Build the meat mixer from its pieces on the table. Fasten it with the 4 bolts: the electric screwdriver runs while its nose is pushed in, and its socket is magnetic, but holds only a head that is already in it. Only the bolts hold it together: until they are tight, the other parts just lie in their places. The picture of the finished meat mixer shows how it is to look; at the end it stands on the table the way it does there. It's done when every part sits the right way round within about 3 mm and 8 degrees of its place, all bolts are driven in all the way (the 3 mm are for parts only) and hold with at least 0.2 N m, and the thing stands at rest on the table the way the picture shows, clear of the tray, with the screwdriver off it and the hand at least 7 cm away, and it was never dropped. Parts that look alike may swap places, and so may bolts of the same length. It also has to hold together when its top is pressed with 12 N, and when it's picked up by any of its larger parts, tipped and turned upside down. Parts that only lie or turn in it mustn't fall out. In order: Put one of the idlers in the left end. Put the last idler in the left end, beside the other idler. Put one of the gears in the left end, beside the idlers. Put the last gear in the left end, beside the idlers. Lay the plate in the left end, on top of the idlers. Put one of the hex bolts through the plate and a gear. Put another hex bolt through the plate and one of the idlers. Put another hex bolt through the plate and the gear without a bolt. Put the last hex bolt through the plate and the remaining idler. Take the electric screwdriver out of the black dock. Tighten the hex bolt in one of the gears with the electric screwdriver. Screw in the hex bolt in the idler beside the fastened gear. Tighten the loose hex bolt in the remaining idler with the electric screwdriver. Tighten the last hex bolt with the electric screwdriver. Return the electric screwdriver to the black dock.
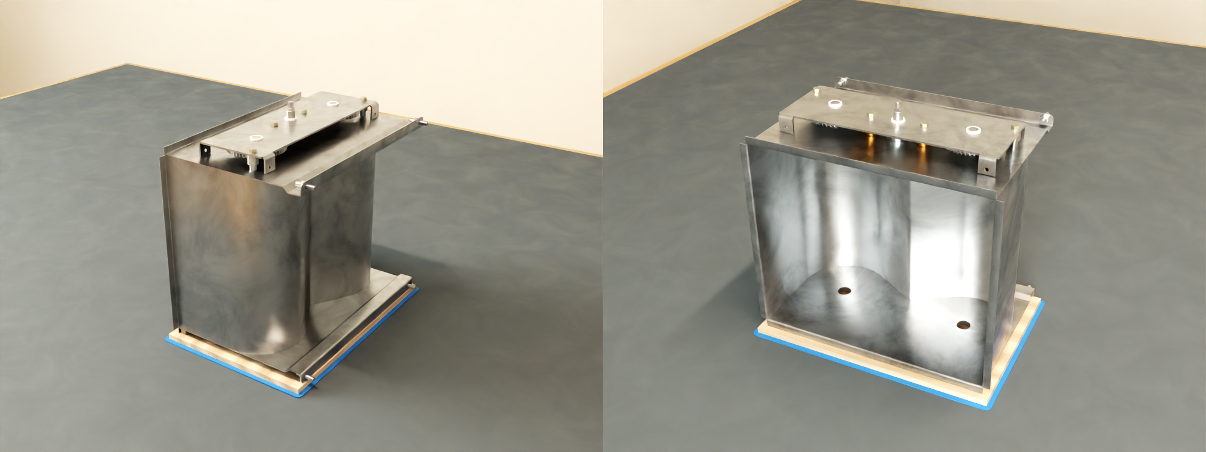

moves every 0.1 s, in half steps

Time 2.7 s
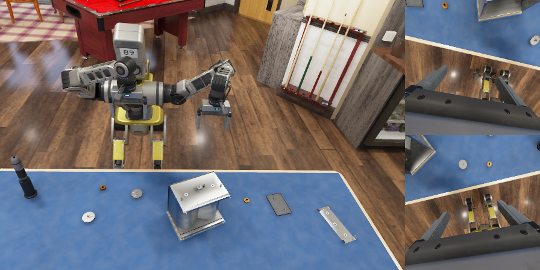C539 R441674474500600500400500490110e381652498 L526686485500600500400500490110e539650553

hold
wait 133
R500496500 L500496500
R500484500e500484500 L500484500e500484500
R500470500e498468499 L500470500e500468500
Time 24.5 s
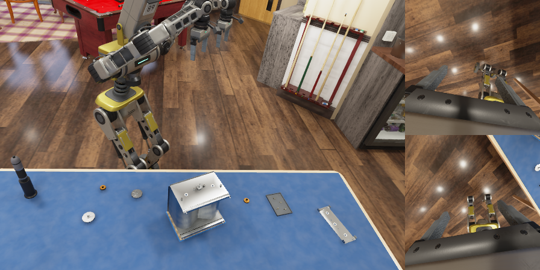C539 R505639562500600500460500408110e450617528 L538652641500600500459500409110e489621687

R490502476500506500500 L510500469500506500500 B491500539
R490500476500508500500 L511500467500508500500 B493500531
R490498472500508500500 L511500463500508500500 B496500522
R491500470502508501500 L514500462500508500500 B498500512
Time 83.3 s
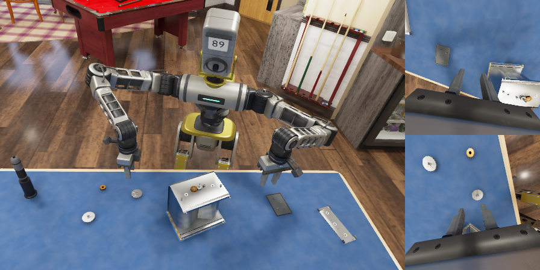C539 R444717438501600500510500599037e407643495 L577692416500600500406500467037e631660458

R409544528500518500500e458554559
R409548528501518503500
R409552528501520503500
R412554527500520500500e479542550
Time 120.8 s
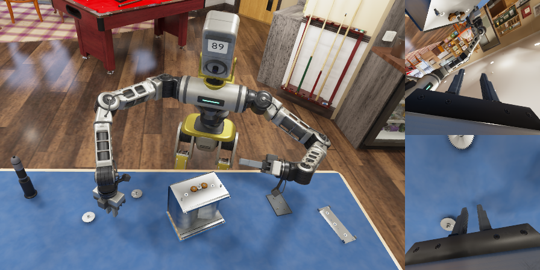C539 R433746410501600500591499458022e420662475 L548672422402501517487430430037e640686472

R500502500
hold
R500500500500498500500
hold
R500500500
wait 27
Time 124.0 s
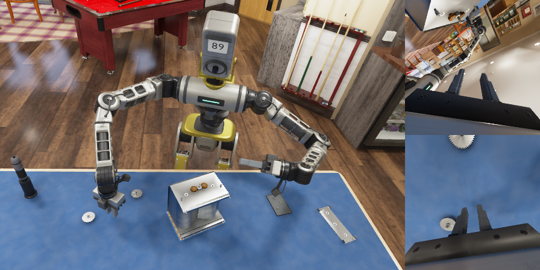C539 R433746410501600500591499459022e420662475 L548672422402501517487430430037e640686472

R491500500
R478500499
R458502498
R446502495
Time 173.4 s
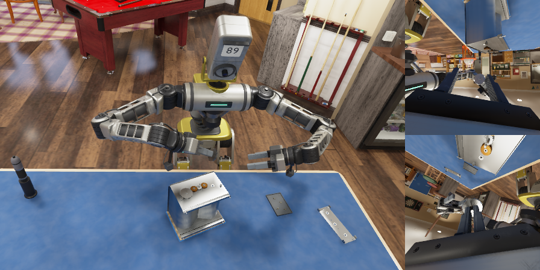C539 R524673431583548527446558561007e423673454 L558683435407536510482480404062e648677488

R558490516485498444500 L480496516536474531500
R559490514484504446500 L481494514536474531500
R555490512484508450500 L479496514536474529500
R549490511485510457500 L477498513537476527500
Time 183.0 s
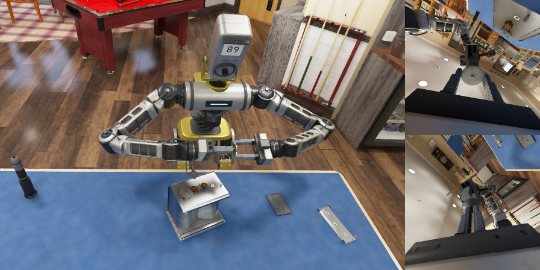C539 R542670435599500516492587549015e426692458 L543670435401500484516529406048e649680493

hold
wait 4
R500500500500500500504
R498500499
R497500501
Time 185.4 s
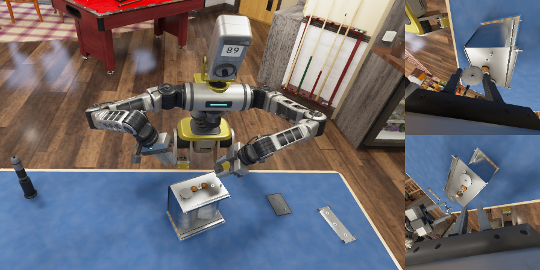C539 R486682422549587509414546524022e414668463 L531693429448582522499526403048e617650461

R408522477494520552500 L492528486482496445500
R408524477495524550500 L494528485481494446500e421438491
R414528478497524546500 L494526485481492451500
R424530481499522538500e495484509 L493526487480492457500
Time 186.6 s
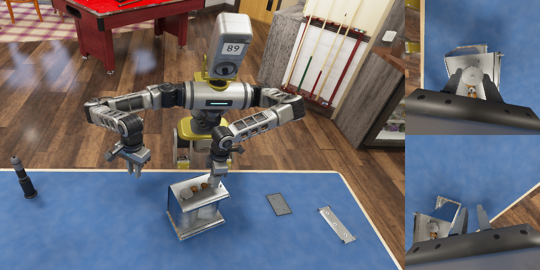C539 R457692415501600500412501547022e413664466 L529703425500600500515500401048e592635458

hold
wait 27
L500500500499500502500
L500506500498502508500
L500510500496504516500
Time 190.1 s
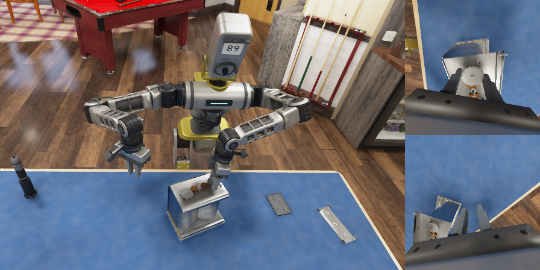C539 R457692415501600500412501547022e413664466 L529706425488599497512499401048e598637458

L503502499
L502502501
L501502503
hold
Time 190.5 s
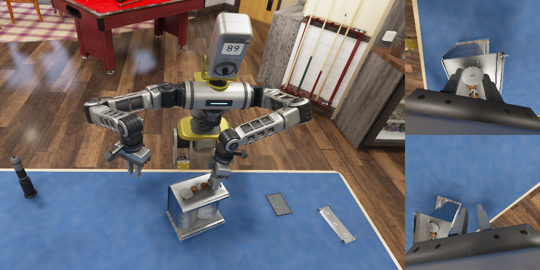C539 R457692415501600500412501547022e413664466 L529707425488599497512499401048e599637458

hold
L502500501
L503502499
hold
L501502498
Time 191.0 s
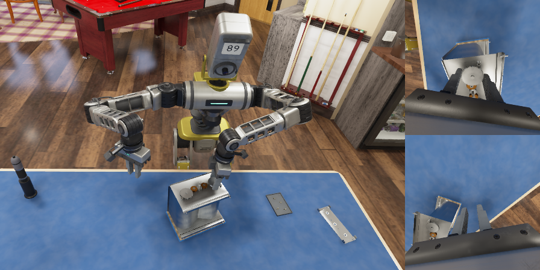C539 R457692415501600500412501547022e413664466 L529707425488599497512499401048e599637458

L501504498501500498500
L501504498500500496500
L500504500
L500504500500500496500
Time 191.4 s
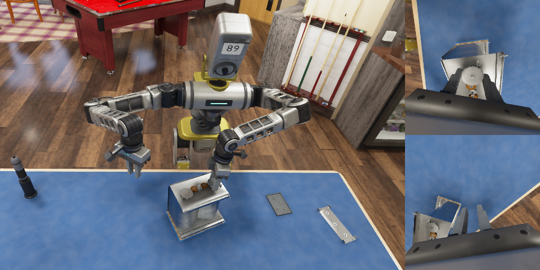C539 R457692415501600500412501547022e413664466 L529707425490599497512499401048e598637458

L500504500502500496500
hold
hold
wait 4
L499502502501500498500
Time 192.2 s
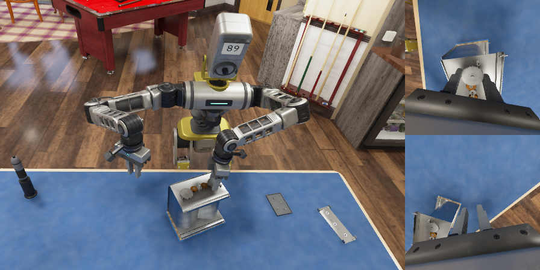C539 R457692415501600500412501547022e413664466 L529707425491600498512499401048e597637457

L499500502500500496500
L499496502501500494500
L500492500503500495500
L499490502503500495500
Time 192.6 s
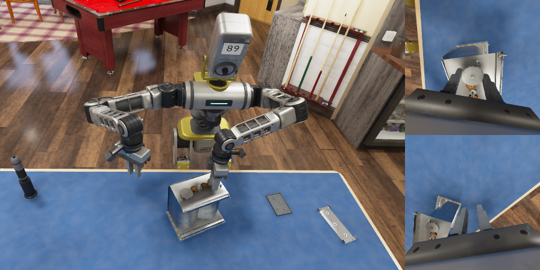C539 R457692415501600500412501547022e413664466 L529706425495600499512500401048e595637457

L499490502501500494500
L498492499501500494500
L498492499500500496500
L500494500502500496500
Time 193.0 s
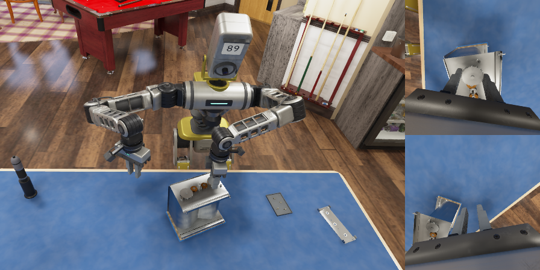C539 R457692415501600500412501547022e413664466 L529704425499600500512500401048e592635457

L500496500501500498500
hold
hold
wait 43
L500502500499500502500
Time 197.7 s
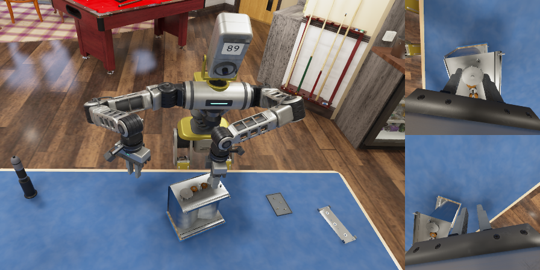C539 R457692415501600500412501547022e413664466 L529704425500600500512500401048e592635457

L500504500497496510500
L503506499495494518500
L503506499496494520500
L500506500497496519500
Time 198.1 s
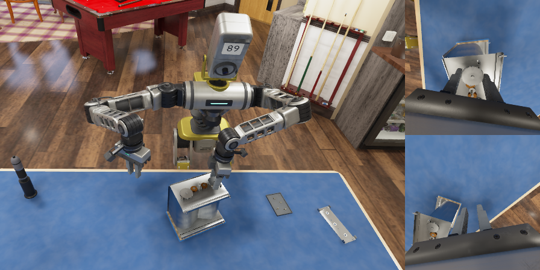C539 R457692415501600500412501547022e413664466 L529706425488599497516499401048e598636458

L499506502498496512500
L500506500499498506500
L500506500
L500504500
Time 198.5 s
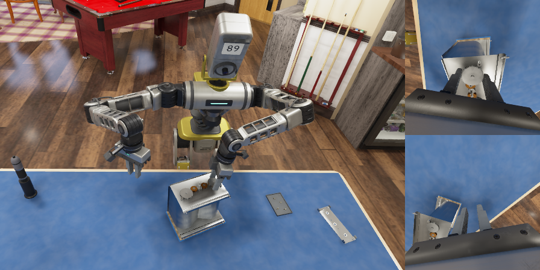C539 R457692415501600500412501547022e413664466 L529707425484599496517499401048e601638458

L500502500
L502502501
hold
L502502501
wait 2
L504502500
hold
L503504499501500498500
L503504499502500496500
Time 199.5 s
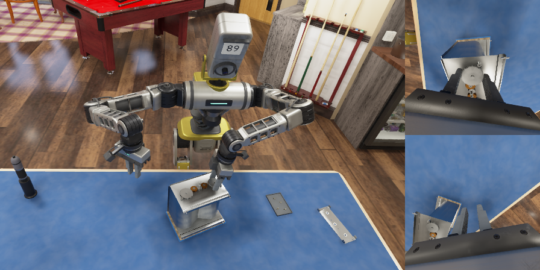C539 R457692415501600500412501547022e413664466 L529707425483599496517499401048e602638458

L503506499501500494500
hold
L502502501
L502502501502500496500
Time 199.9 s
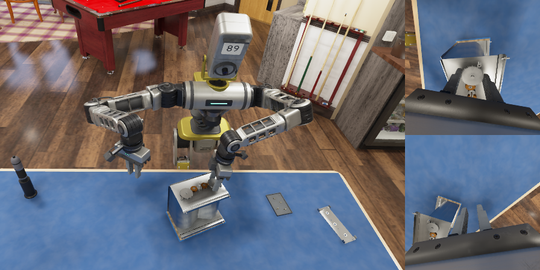C539 R457692415501600500412501547022e413664466 L529708425486599496517499401048e600638458

hold
L502502501501500498500
L502500501
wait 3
L502500501
L502502501
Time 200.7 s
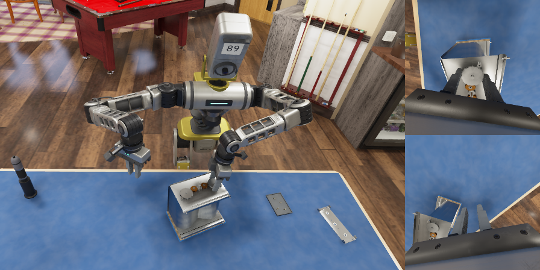C539 R457692415501600500412501547022e413664466 L529708425487599497517499401048e600638457

L502504501500502500500
hold
L502504501
hold
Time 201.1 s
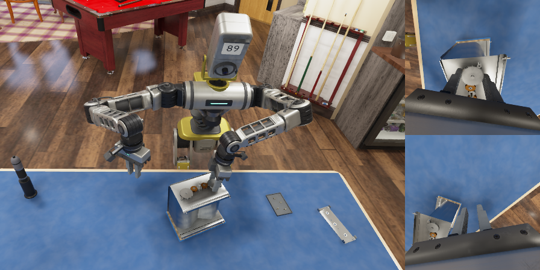C539 R457692415501600500412501547022e413664466 L529709425486599497516499401048e600638457

L502504501501498498500
hold
L502502501501496498500
L502502501
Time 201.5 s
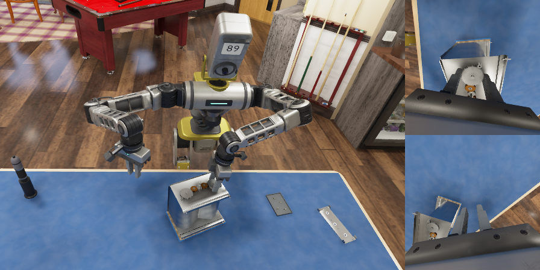C539 R457692415501600500412501547022e413664466 L529709425487599497518499402048e600638457

hold
L502504501500502500500
L502504501501502498500
L502502501500502496500
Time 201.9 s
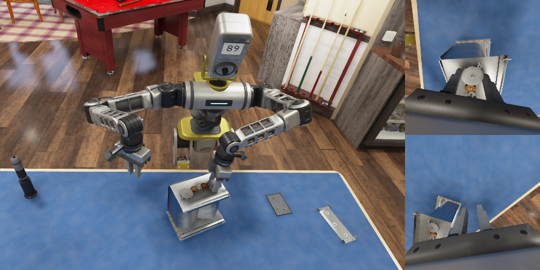C539 R457692415501600500412501547022e413664466 L529709425487599497518500402048e599639457

L502502501501502494500
L502504501502500492500
L502504501502500492500
L502504501502500492500
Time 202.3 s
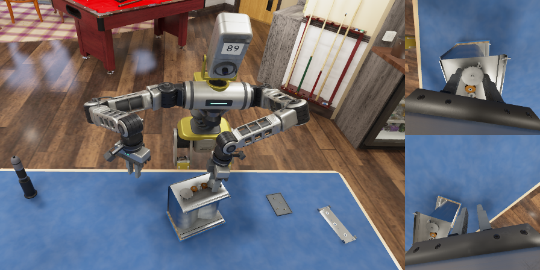C539 R457692415501600500412501547022e413664466 L529709425492600498517499401048e597638457

L502504501504500493500
L502504501503500495500
L502506501
hold
L502506501501500498500
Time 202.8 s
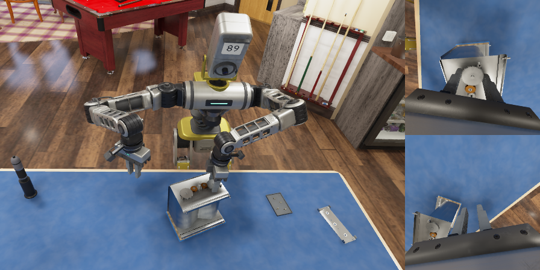C539 R457692415501600500412501547022e413664466 L529709425495600499517500401048e595638457

hold
hold
L502506501501500498514
L502506501501500498508
hold
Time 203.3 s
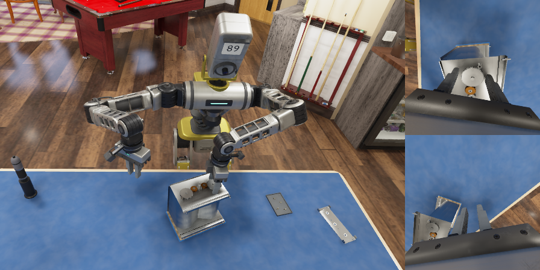C539 R457692415501600500412501547022e413664466 L529710425495600499517500401057e594638456

hold
hold
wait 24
L500494500
L500482500
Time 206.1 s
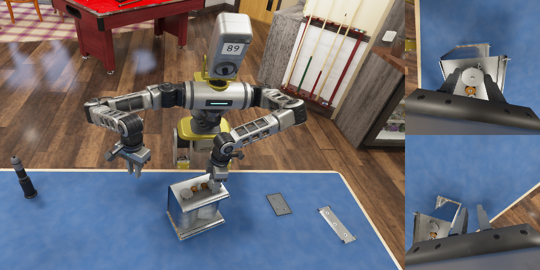C539 R457692415501600500412501547022e413664466 L529710425496600500517500401056e594638456

L500474500
L500472500
L500480500
L500492500
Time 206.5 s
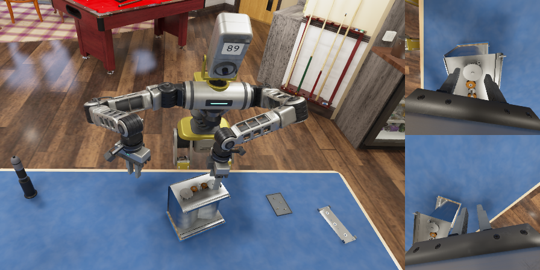C539 R457692415501600500412501547022e413664466 L529705425495600499517500401056e595636457

hold
L500500500500500500503
hold
L500500500500500500476
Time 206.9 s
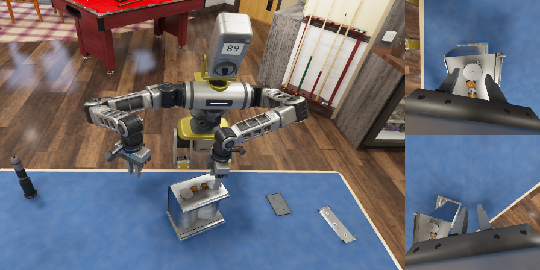C539 R457692415501600500412501547022e413664466 L529704425495600499517500401058e595636457

L496500498
L490500497500500500467
L486500497
L484500496500500500489
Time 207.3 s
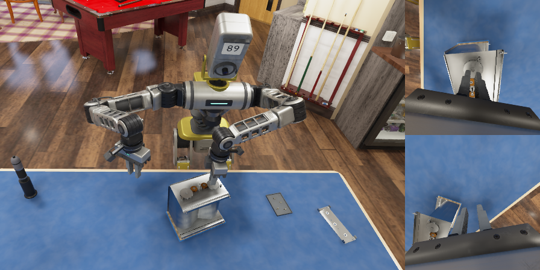C539 R457692415501600500412501547022e413664466 L527704424495600500517500401000e593636457

L484502496
L486504497
L492506498
L498510499e496498500
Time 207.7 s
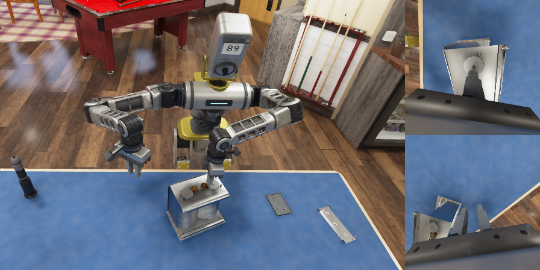C539 R457692415501600500412501547022e413664466 L525705424495600500517500401000e590637456

L500510500
L500508500
L500508500
L501508498
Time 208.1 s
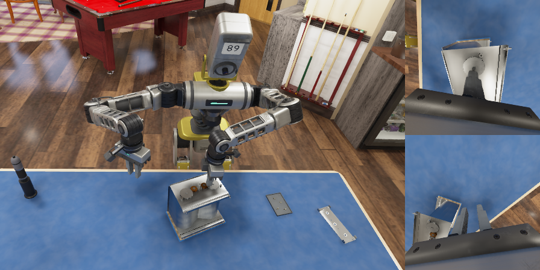C539 R457692415501600500412501547022e413664466 L525707424495600499517500401000e590637456

L500506500
L500506500
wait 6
L500504500
L500498500
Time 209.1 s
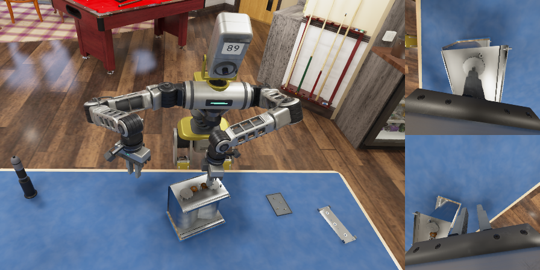C539 R457692415501600500412501547022e413664466 L525707424495600499517500401000e590637456

L500492500500500500514
L500484500500500500508
L500484500500500500538
L500490500
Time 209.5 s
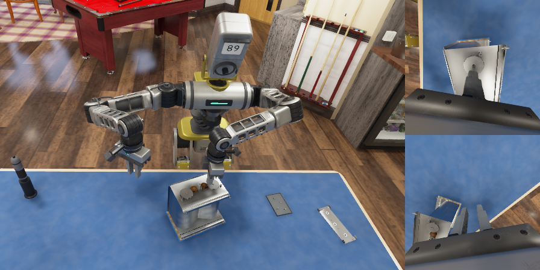C539 R457692415501600500412501547022e413664466 L525705424495600499517500401000e590636457

L500496500
hold
hold
hold
L498500499500500500518
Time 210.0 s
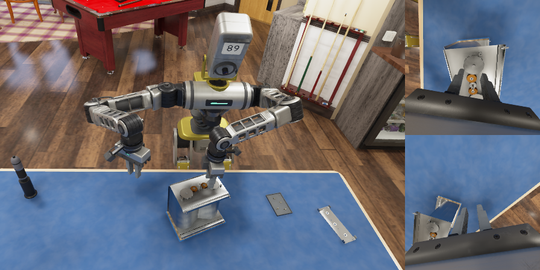C539 R457692415501600500412501547022e413664466 L525704424495600499517500401038e590636457

hold
hold
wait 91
L502498501
L503494499
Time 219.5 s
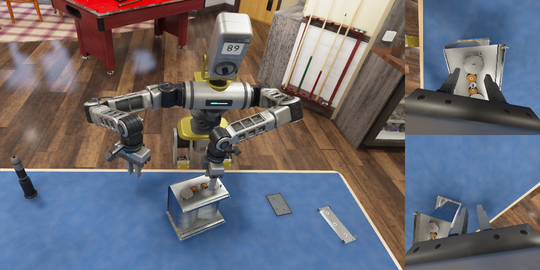C539 R457692415501600500412501547022e413664466 L525704424495600499517500401056e590636457

L509488500
L522482501500496500500
L544482503499490502503
L566488504500480504500
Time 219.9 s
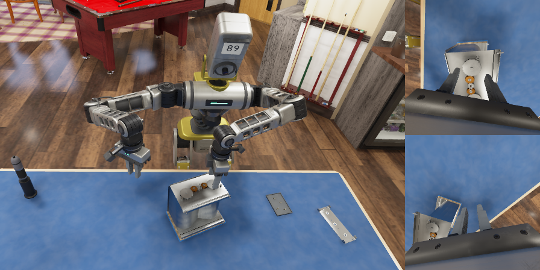C539 R457692415501600500412501547022e413664466 L529701424495600499520500402059e595634458

L584500505500474504503
L596512505500468504500
L601520503500464504504e585498535
L603524504500462504500
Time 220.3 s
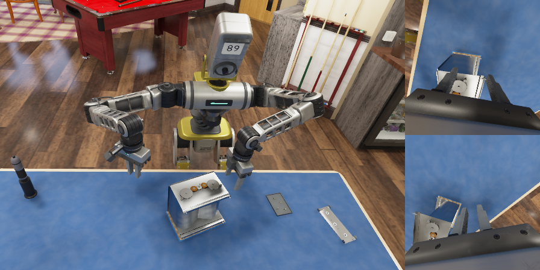C539 R457692415501600500412501547022e413664466 L549703425492600497542501409066e613633464

L600526505502462505504
L600528505503462504500
L600530505501462503504
L600530505502462501500e561512547
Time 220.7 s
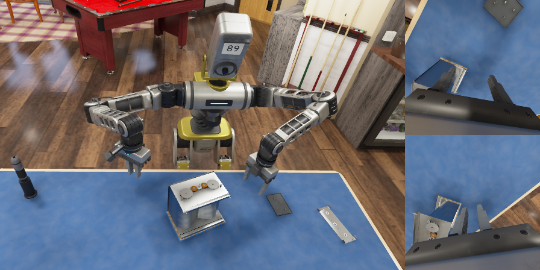C539 R457692415501600500412501547022e413664466 L570709426489599495566503425074e630636474

L600530505502464501500
L600532505502464501500
L599534506502462501500
L599536506503462499500e547540547
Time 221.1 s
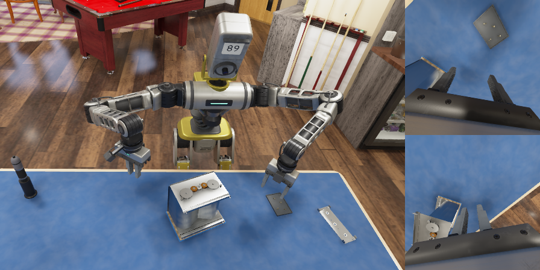C539 R457692415501600500412501547022e413664466 L592716427490599493584505446074e641641484

L600536505503462499505
L601534503504464500500e539544544
L600534505504464500497
L600536505504462497500
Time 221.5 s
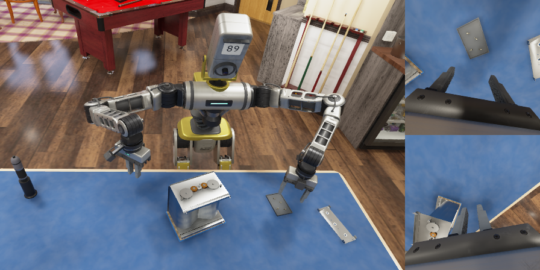C539 R457692415501600500412501547022e413664466 L613723428491599493595507471076e650650494

L599538506504462497500
L597538506504464497500e517536527
L597538506504464497500
L600538505505464496500
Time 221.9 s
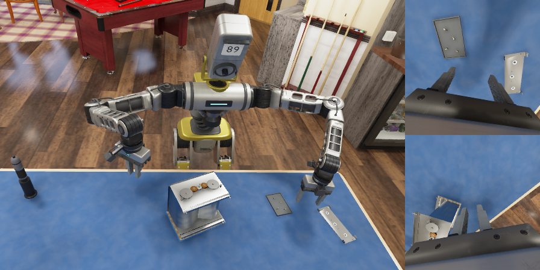C539 R457692415501600500412501547022e413665466 L634731429494600495600506498076e653656500

L598538504505464496500
L596542505506464497500
L591544504506466497500
L579542505505470496500
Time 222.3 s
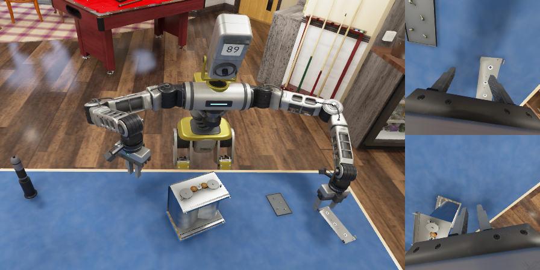C539 R457692415501600500412501547022e413665466 L655740430497600498597503524076e654660499

L563536505503478495500
L544526503502486496500
L524516502501492498500
L509506500
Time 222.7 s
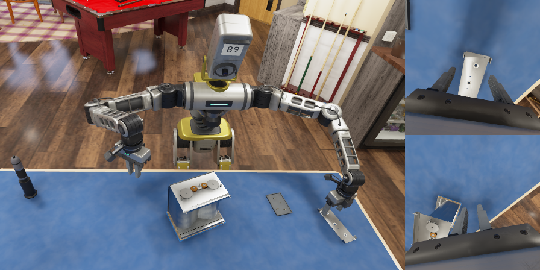C539 R457692415501600500412501547022e413665466 L665746431500600500593501536076e653663497

hold
hold
hold
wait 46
L502504496
